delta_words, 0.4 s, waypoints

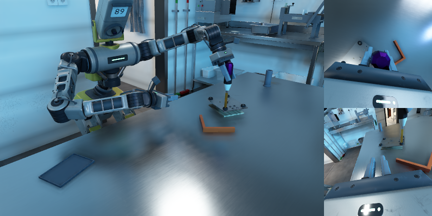R 49 408 1057, 73 18 66, 67 0 -74, 16. L 298 329 1085, 38 86 -35, -68 1 -73, 32. Base. Camera 521, 0 40 92, 100 0 0

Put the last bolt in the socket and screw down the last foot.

R near 1 tipaway 0 L near 2 tipaway 0 close 10 B500500500
